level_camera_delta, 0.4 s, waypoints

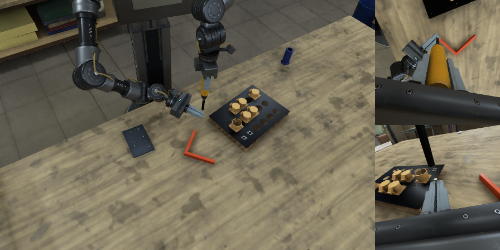R 82 943 762, 89 18 -42, -43 0 -90, 2. L 86 749 757, 0 100 0, 16 0 -99, 30. Base. Camera 1047, 2 80 60, 100 -3 0

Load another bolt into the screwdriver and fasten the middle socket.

R500500500500500500498 L500499500500490500470 B500500500
